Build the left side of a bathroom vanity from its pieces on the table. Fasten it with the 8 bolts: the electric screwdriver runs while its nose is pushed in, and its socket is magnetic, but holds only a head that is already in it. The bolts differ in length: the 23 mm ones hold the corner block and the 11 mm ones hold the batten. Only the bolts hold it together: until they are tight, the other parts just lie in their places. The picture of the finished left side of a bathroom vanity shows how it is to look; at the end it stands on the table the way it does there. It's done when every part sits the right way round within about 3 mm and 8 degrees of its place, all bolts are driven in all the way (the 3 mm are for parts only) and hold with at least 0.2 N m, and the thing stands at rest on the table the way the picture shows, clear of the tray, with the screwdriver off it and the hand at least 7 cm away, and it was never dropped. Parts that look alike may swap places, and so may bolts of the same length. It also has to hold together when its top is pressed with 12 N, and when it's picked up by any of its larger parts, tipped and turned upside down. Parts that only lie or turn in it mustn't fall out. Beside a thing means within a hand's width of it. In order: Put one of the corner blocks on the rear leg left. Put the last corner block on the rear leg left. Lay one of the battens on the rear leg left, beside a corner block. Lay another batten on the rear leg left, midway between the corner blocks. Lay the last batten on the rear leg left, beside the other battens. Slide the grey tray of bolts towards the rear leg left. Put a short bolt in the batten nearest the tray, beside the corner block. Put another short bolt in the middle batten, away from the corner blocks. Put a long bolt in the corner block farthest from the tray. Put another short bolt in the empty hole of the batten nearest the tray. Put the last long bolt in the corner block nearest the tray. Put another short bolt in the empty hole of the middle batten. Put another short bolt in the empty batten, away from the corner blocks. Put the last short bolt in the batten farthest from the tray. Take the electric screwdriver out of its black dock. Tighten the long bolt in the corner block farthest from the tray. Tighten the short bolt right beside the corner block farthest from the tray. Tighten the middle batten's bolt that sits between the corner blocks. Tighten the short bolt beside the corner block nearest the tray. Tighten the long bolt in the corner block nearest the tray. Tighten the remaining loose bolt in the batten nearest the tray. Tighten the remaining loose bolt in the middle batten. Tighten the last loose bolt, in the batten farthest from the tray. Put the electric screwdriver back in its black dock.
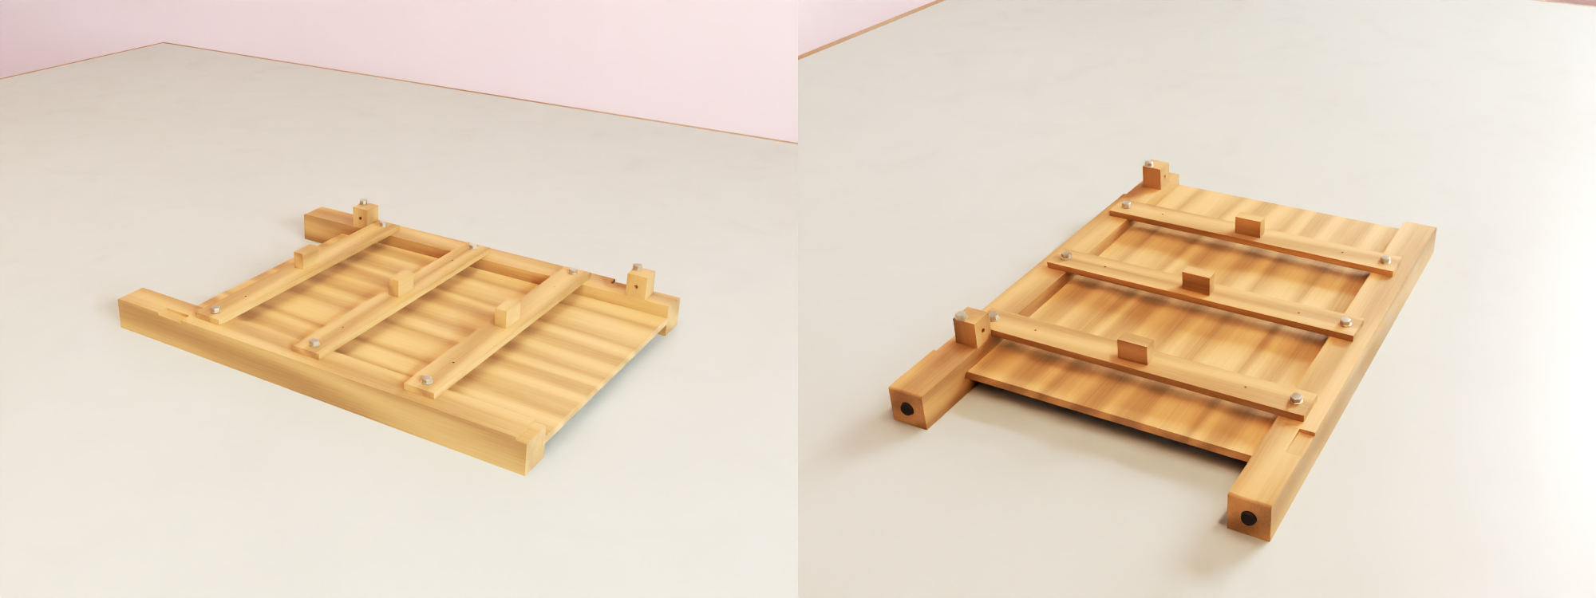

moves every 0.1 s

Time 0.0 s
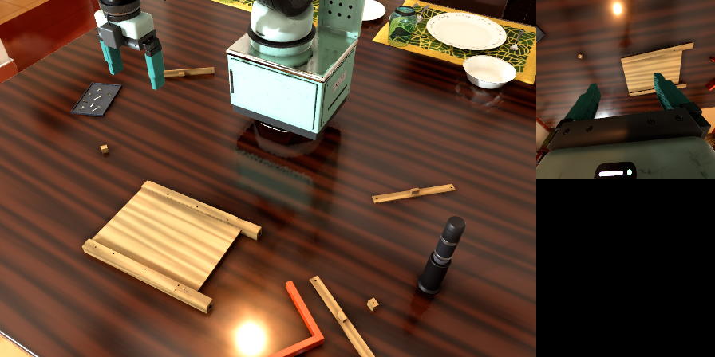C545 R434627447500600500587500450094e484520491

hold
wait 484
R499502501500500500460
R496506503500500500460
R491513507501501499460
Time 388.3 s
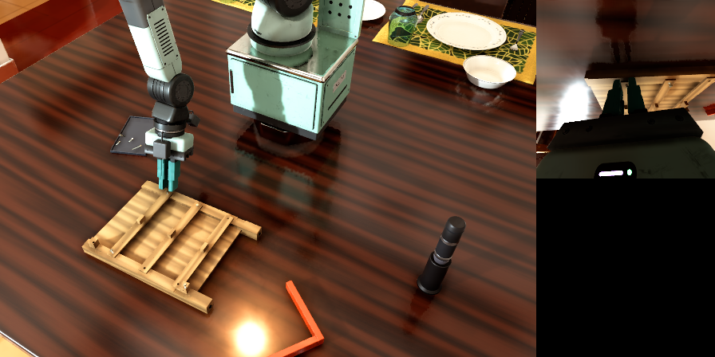C545 R440693436489592464595500470013e442557467

R489478516497506501500
R484483523496511502500
R481490527494515503500
R480495529493516503500
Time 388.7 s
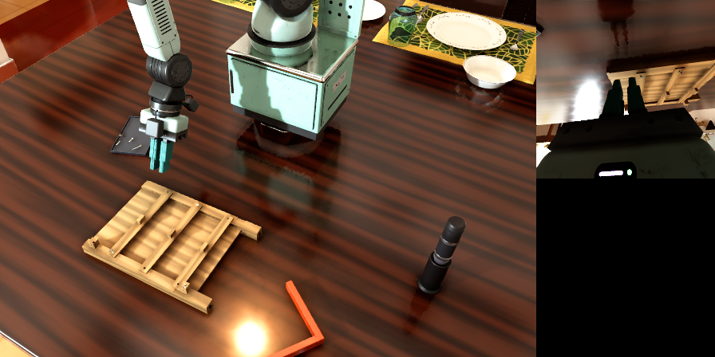C545 R436686444482590461591500459013e441552476

R479498530494516503504
R479499531494517504500
R479501530494517505500
R480502530494517505497
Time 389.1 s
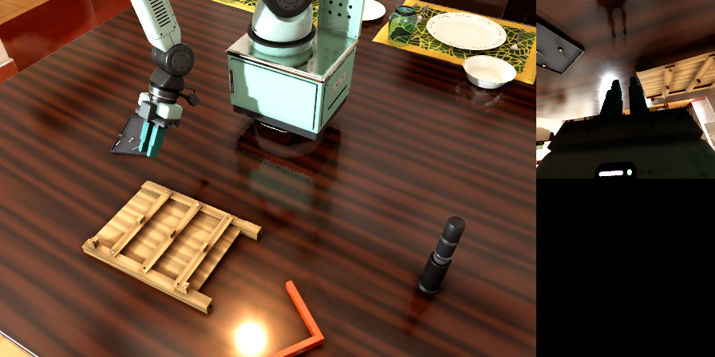C545 R426685458466584459577500436017e435555485

R480503530495517505500
R480504530495517505500
R481505529496516506500e484518519
R482509529496516506500
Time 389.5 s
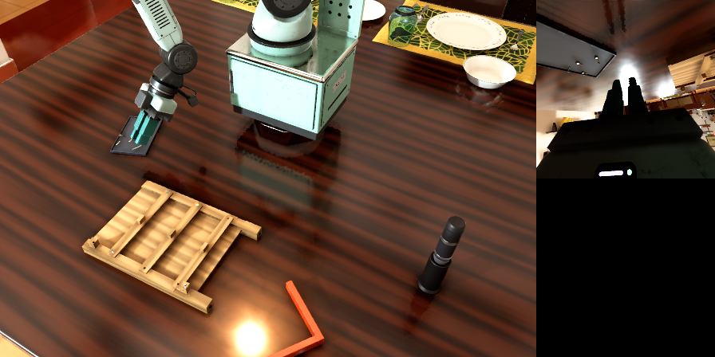C545 R417687471450578463559500419014e428561493

R486512526497514505500
R490516520498510504500
R494516512499505502500
R497513505499502501500
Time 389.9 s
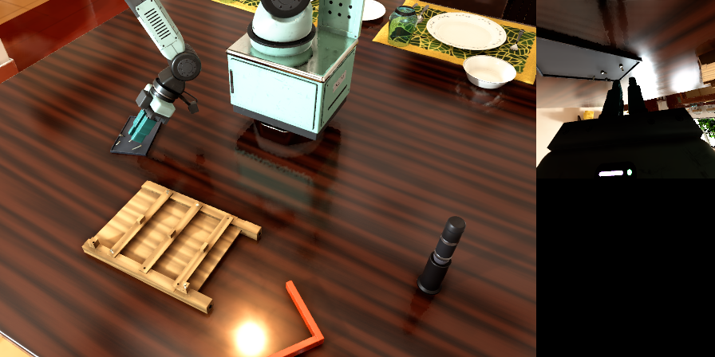C545 R413693479441574469546500411014e422572498

R499509501
R501506500
R500504499
hold
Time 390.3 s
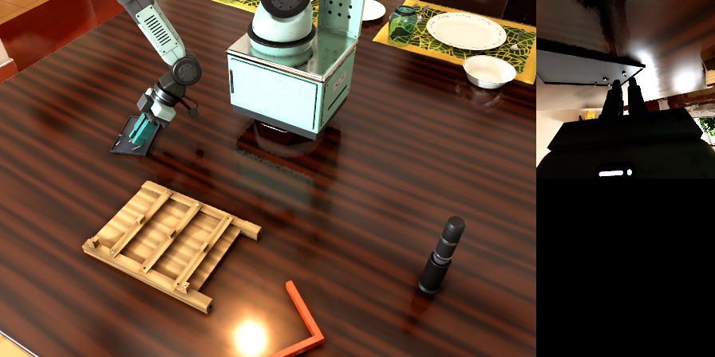C545 R412696479440574469546499411014e421575498

hold
hold
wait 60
R500502500
R500504500
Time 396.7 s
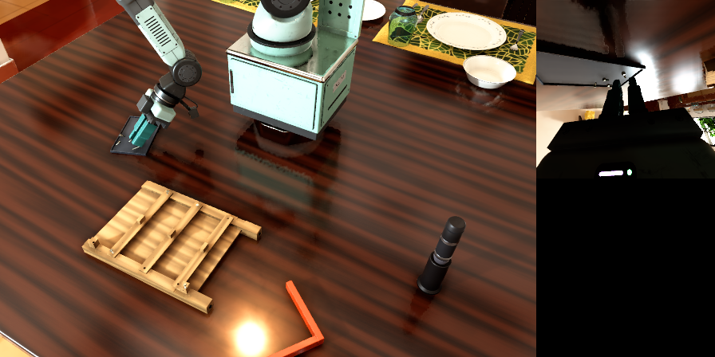C545 R412696479440574469546499411014e420576498

R500506500
R500505500
R500504500
R500503500
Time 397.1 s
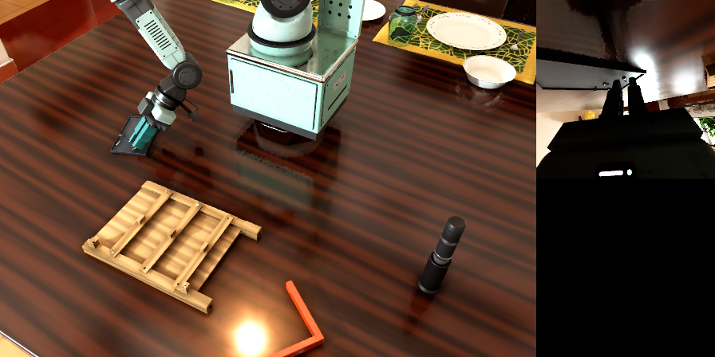C545 R412698479440574469546499411014e420578497

R500502500
R500501500500500500486
hold
hold
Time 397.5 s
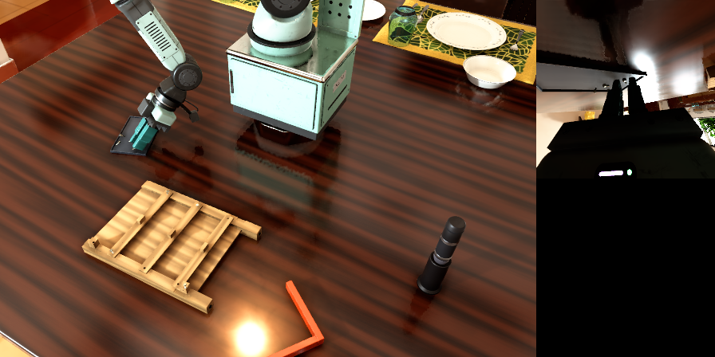C545 R412699479440574469546499411014e419579497

hold
hold
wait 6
Re505499477
hold
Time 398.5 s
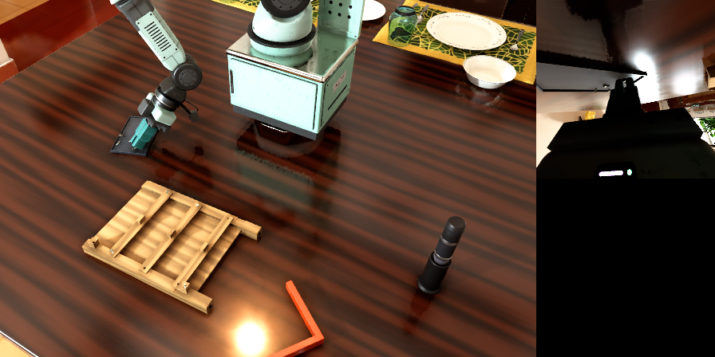C545 R412699479440574468546499411006e420579494

hold
hold
hold
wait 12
R500497500
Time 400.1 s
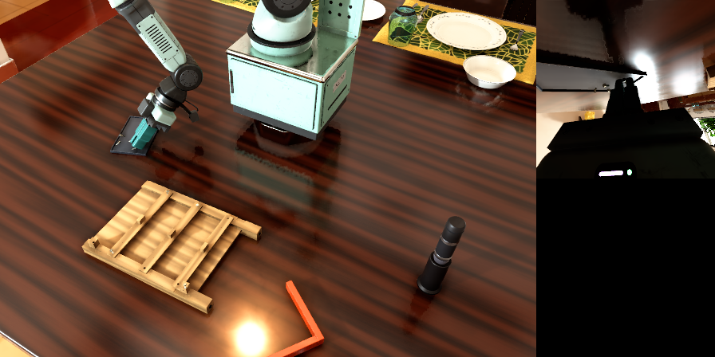C545 R412699479440574469546499411006e421579492

R500491500
R500483496501502498500
R499475489503505496500
R499473481504509493500
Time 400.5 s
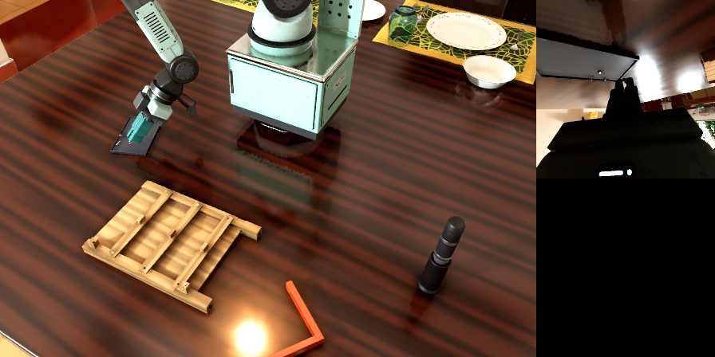C545 R412691476442577473542500409006e425569489

R499479477504512490500
R499484474505513488500
R499489475505514487500
R500492474503514486500
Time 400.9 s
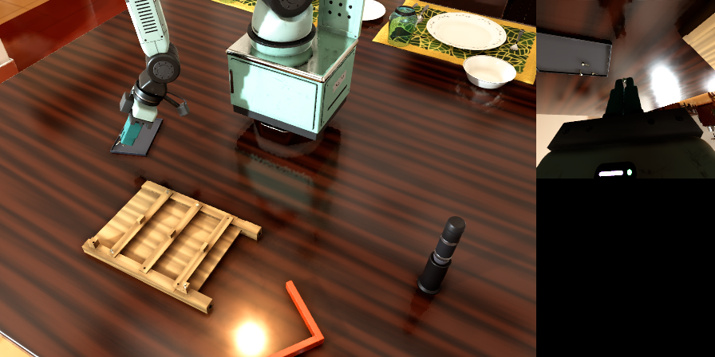C545 R412685466452587489523500403006e439553479

R499495475502514486500
R499496474502514486500
R499497474502514487500
R499497474501513487500
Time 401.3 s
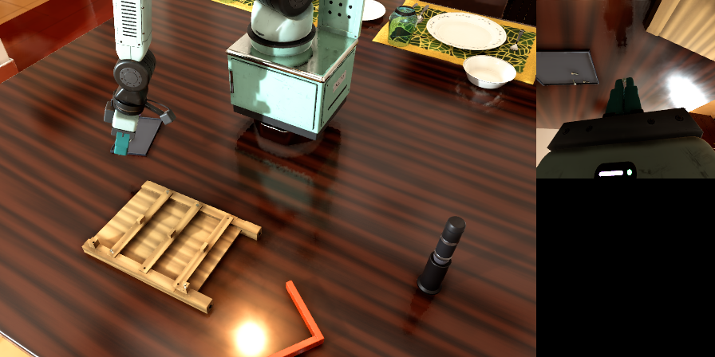C545 R411683457467594498505500400006e451549465

R499497474500513486500
R498497475499514487500
R498496474499514487500
R498497475499514487500
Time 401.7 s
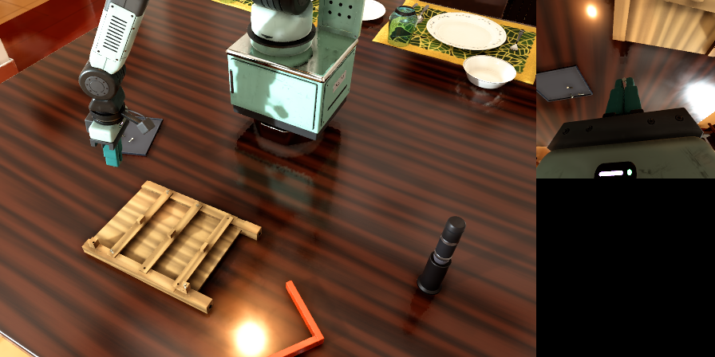C545 R410682445486599502485500401006e463555448

R498498476498513486500
R498499476496514486500
R498498477496514487500
R498498476495514488500
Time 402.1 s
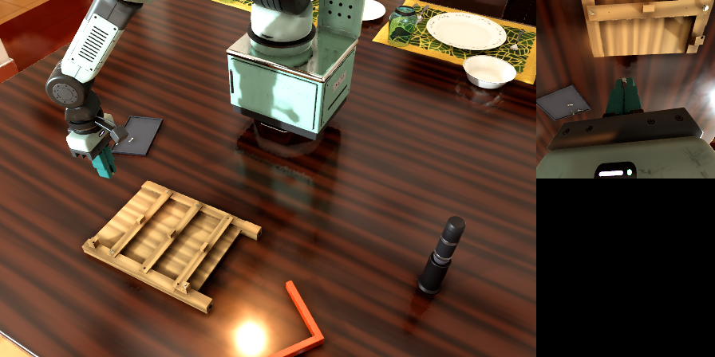C545 R410681434507600498464501407006e461562444

R498498476494514488500
R498499477494514488500
R498499476493513488500
R498499476492513488500
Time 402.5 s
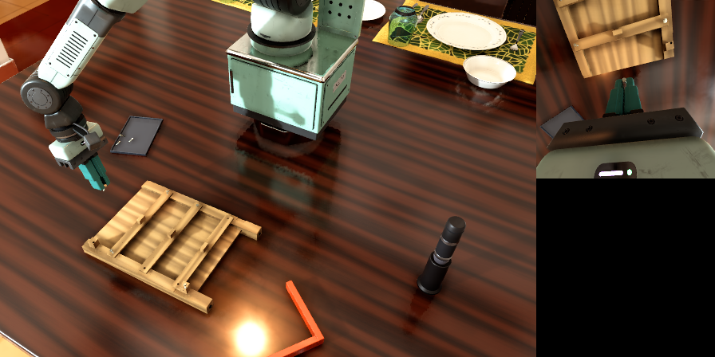C545 R409680425521597488448501415006e455567446

R498499477492514489500
R499499478492514489500
R499499476491514490500
R499500477490514490500
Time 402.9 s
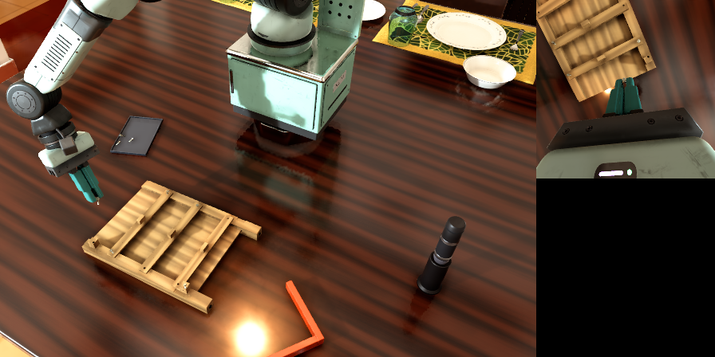C545 R408679414533589469430501428006e448572449

R499501477490514491500
R498502477490514492500
R499504474490513492500
R499509475491511494500e491516501
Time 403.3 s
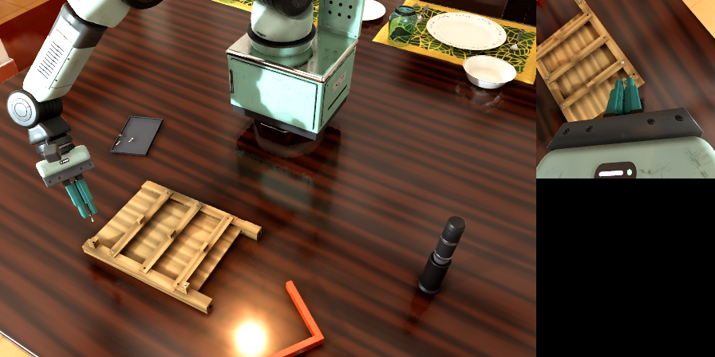C545 R408681404536579450418501443006e442576452

R499513478494507496500
R500515485496504498500
R499512493
R500508497499501500500
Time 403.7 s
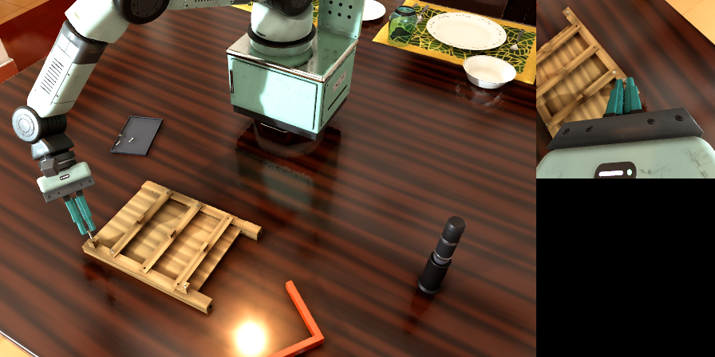C545 R407686398535576445415501447006e440583451

R500505500
R500503501
hold
R500500500
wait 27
R500502500
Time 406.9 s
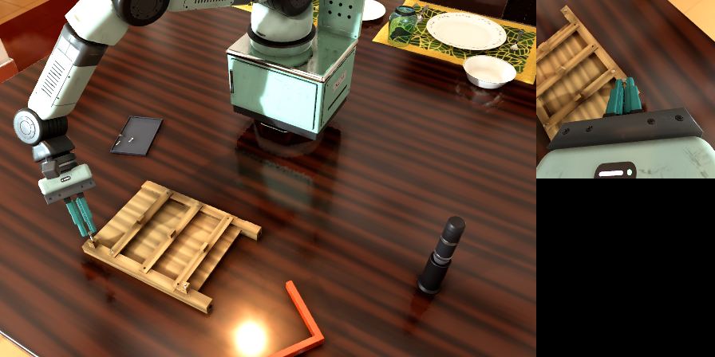C545 R407687398535576445415501448006e440584451

R500504500
R500504500
R500504500
R500503500
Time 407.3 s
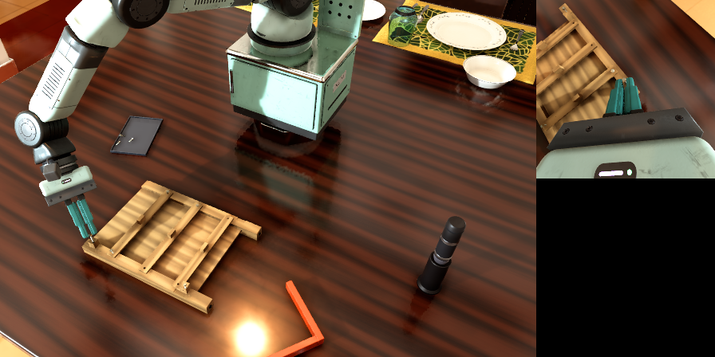C545 R407689398535576445415501448006e439585451

R500503500
R499503500
R499504501
R500503500
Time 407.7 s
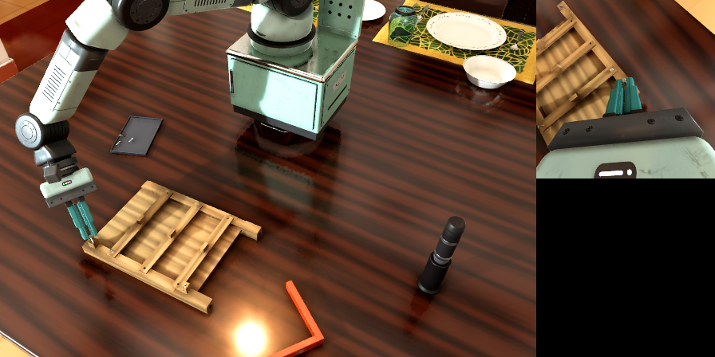C545 R407690398535576445415501448006e439586451

R500503500
R500503500
R500503500
hold
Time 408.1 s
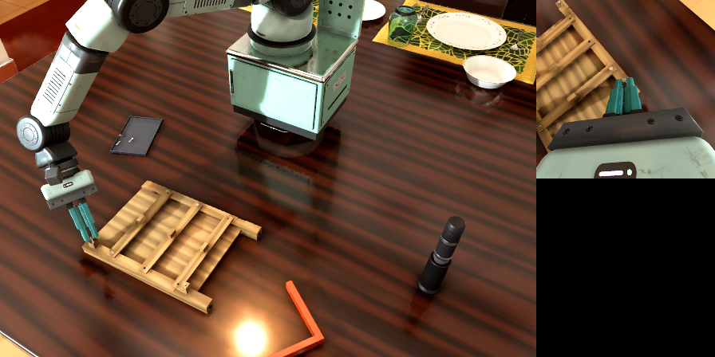C545 R407691399535576445415501448006e439587451

R500501500
hold
hold
hold
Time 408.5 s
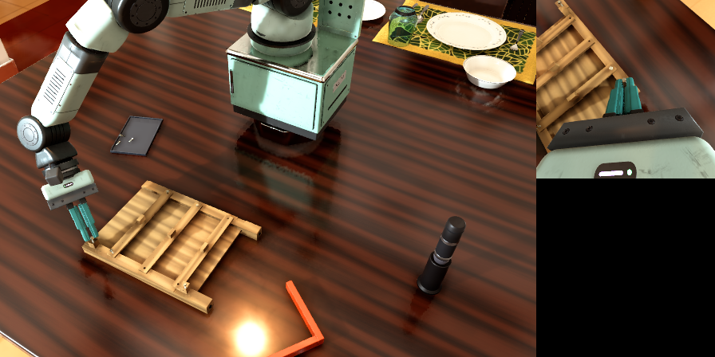C545 R407692399535576445415501448006e439587451

hold
Re487496517
hold
R499500499
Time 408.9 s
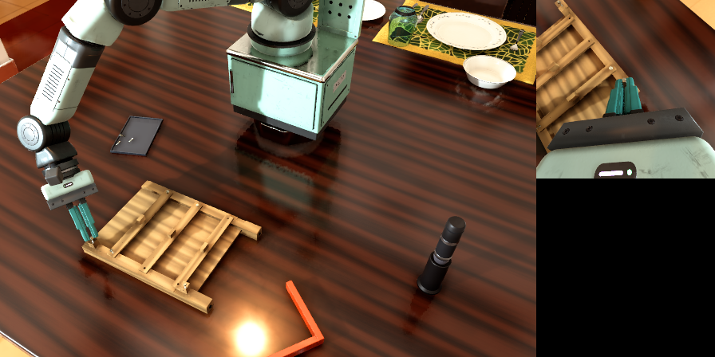C545 R407692399535576445415501448006e435586456

hold
hold
hold
hold
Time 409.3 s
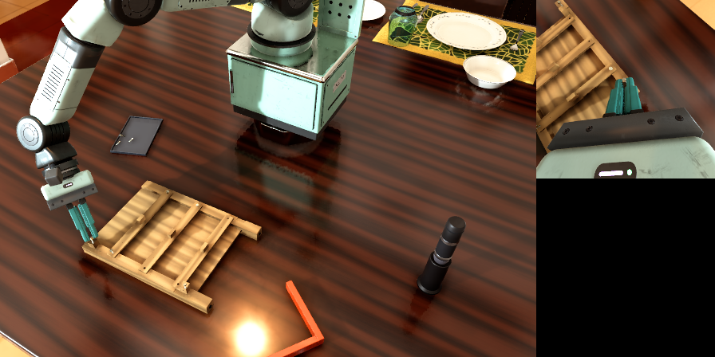C545 R407692398535576445415501448006e435586455

hold
hold
hold
hold
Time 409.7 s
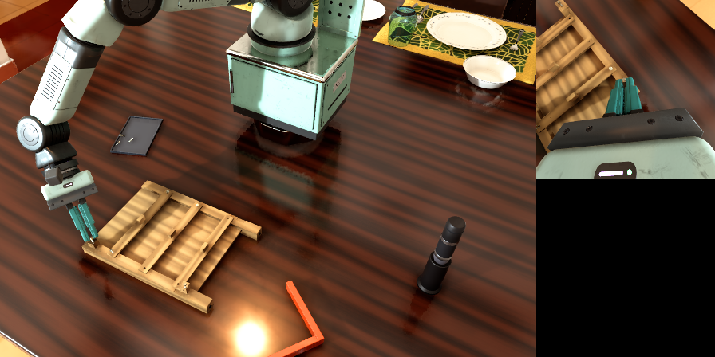C545 R407692398535576445415501448006e435586455

hold
hold
hold
hold
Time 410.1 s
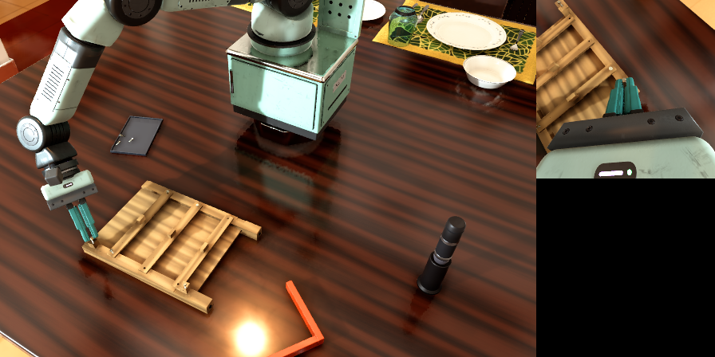C545 R407692398535576445415501448006e435586455

hold
hold
hold
hold
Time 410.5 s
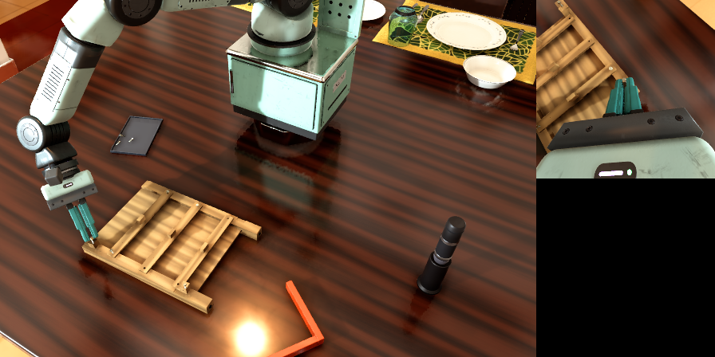C545 R407692398535576445415501448006e435586455

hold
hold
hold
hold
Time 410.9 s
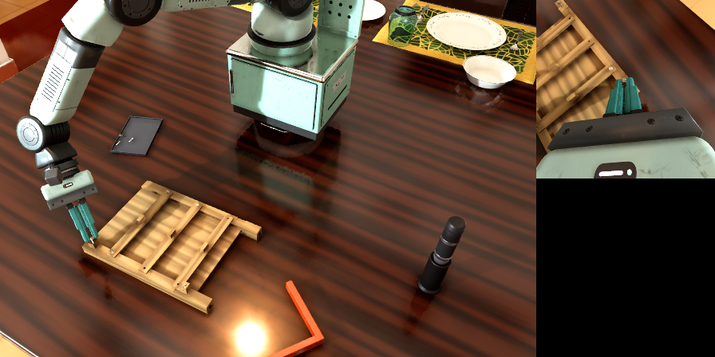C545 R407692398535576445415501448006e435586455

hold
hold
hold
hold
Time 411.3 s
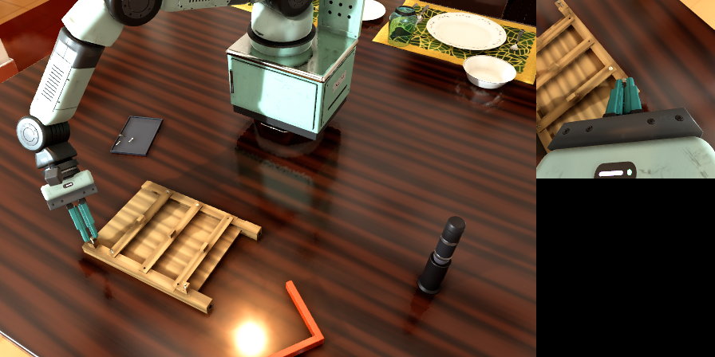C545 R407692398535576445415501448006e435586455

hold
hold
hold
hold
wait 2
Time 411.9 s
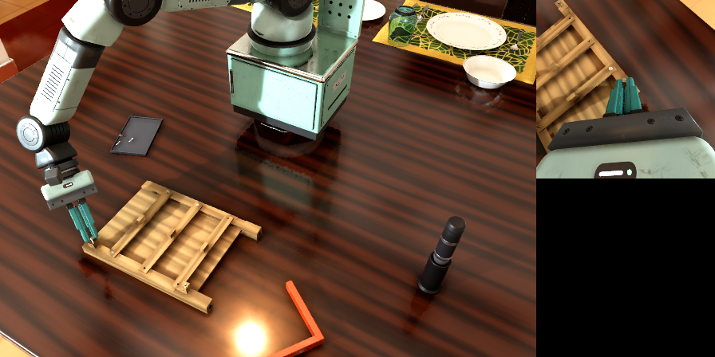C545 R407692398535576445415501448006e435586455

hold
hold
hold
hold
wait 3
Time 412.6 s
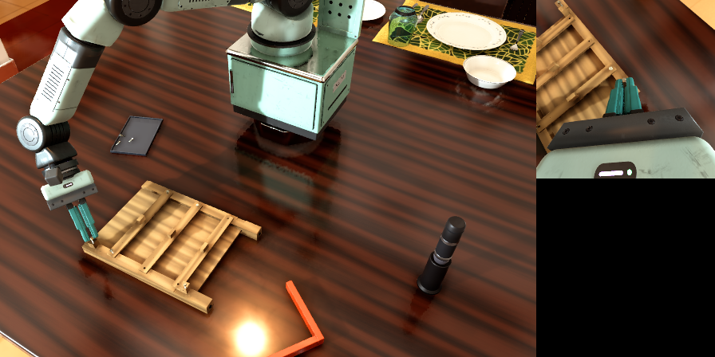C545 R407692398535576445415501448006e435586455

hold
hold
hold
hold
hold
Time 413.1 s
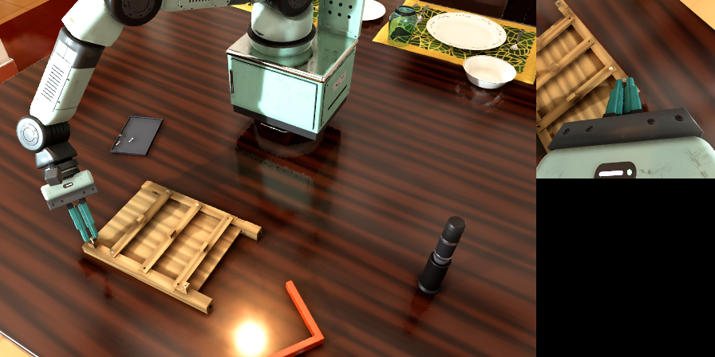C545 R407692398535576445415501448006e435586455

hold
hold
hold
hold
hold
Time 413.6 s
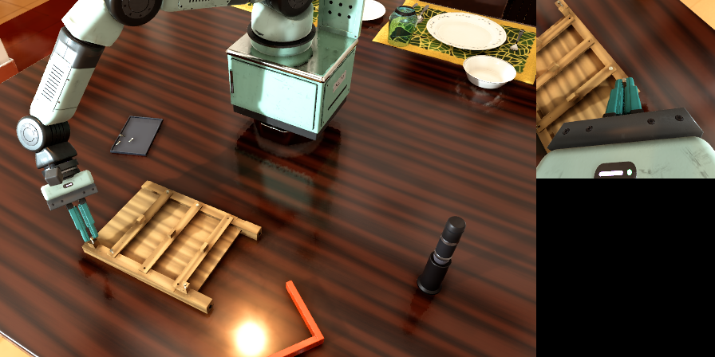C545 R407692398535576445415501448006e435586455

hold
hold
hold
hold
hold
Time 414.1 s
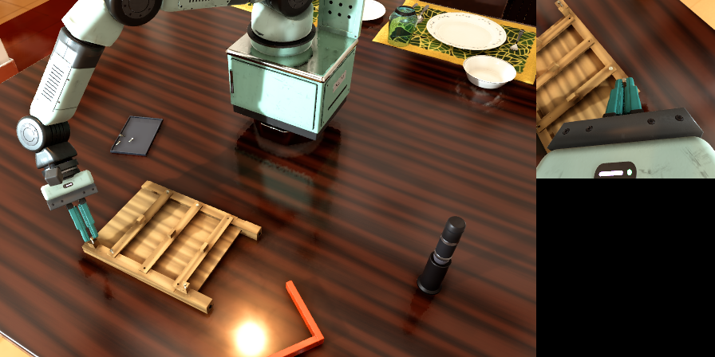C545 R407692398535576445415501448006e435586455

hold
hold
hold
hold
hold
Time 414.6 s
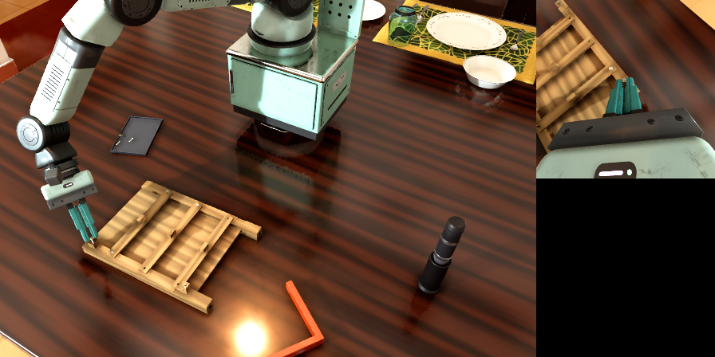C545 R407692398535576445415501448006e435586455

hold
hold
hold
hold
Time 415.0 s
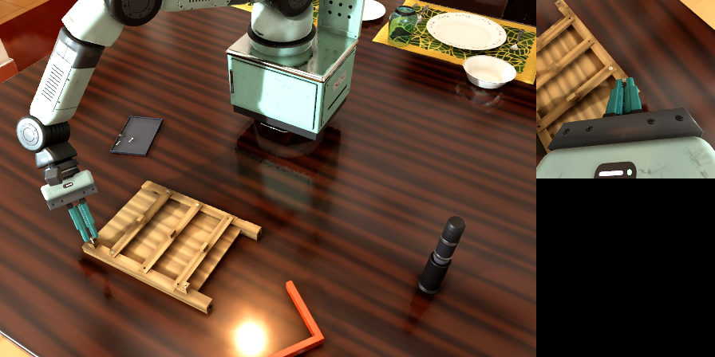C545 R407692398535576445415501448006e435586455

hold
hold
hold
hold
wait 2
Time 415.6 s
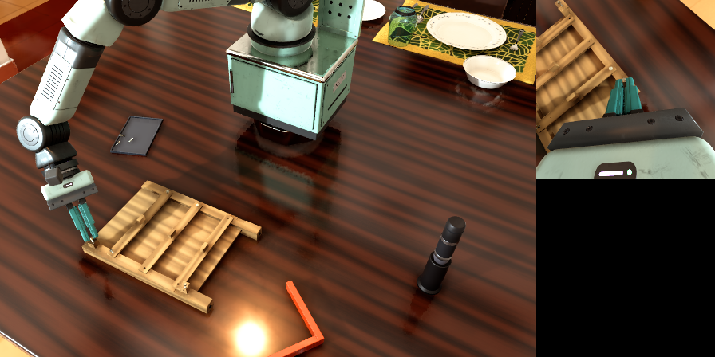C545 R407692398535576445415501448006e435586455

hold
hold
hold
R500501500500500500514
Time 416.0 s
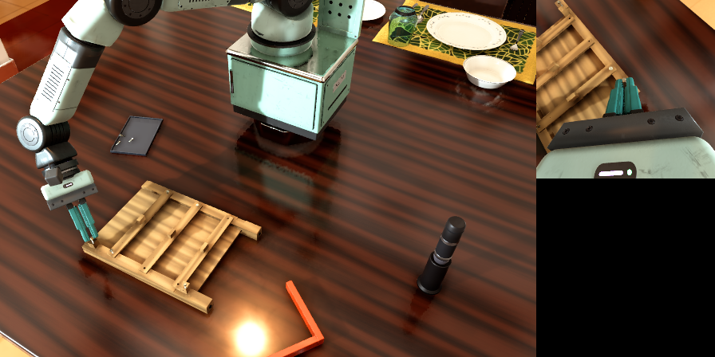C545 R407692398535576445415501448006e435586455

R500501500500500500507
hold
hold
hold
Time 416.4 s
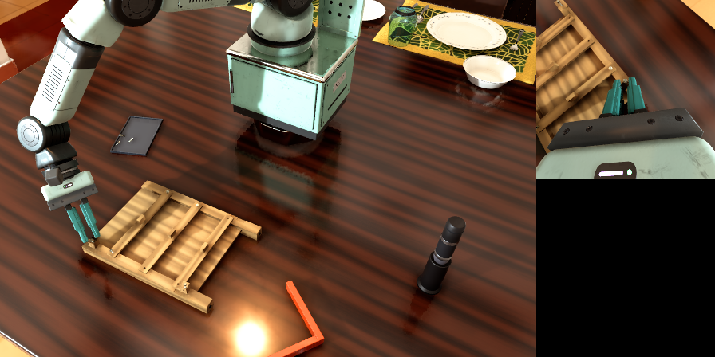C545 R407692398535576445415501448013e435587455

hold
R500498500
R500493500
R500487502500501500500
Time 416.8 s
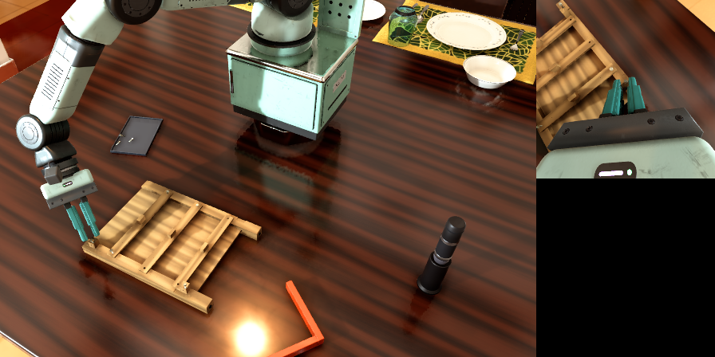C545 R407690399535576445415501448013e436586456

R499481513500503500500
R497478526499506499500
R496483537498511499500
R496491542497515498500
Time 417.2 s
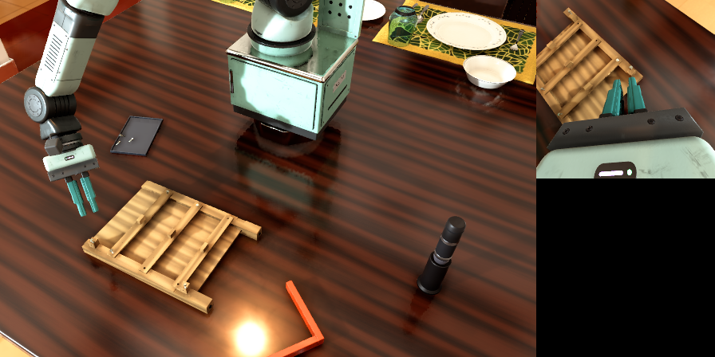C545 R406683410528574439409501459013e435575462

R496498544496518498500
R495501544496519499500
R495502544496518499500
R495502545496518499500e490492531
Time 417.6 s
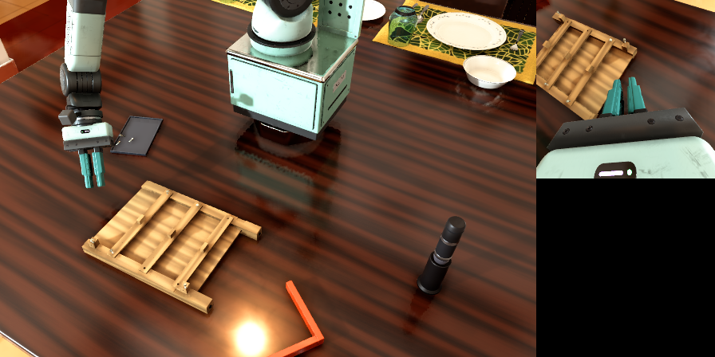C545 R404683429512570429401501484013e430568476

R495502544495518499500
R495502543495519500500
R495502545496519500500
R496501544496518500500
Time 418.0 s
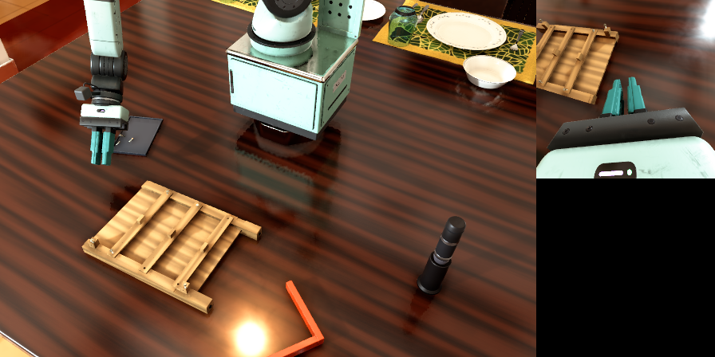C545 R402684448492565424401501512013e426566489

R495502545496519500500
R495502544496519501500
R495504545496519501500
R496506544496518502500
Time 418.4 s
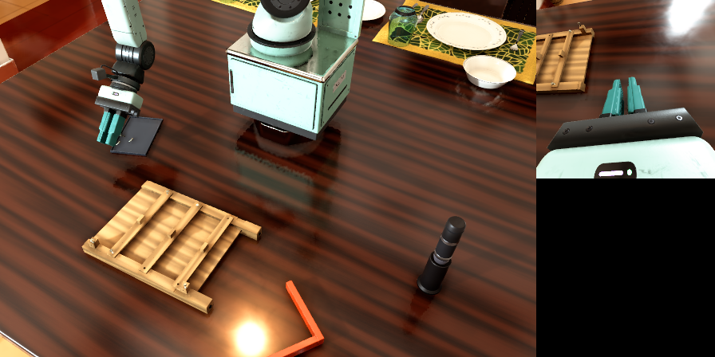C545 R400685466470560426408501538013e423568501

R496511544496517502500
R497515542497515502500
R498518530498509501500
R499518519499505500500
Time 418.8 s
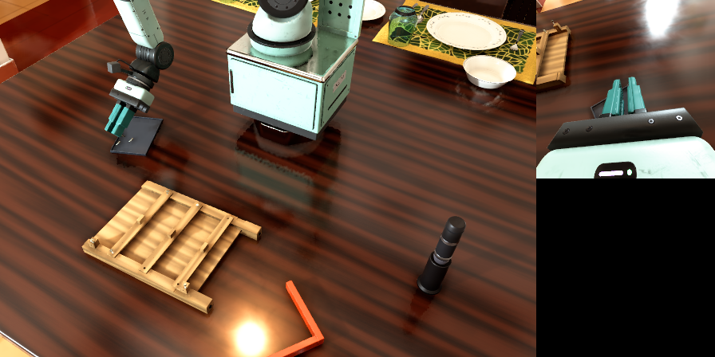C545 R399691481456556430416501554013e419576512

R499515509
R499510503
R500507500
R500504499
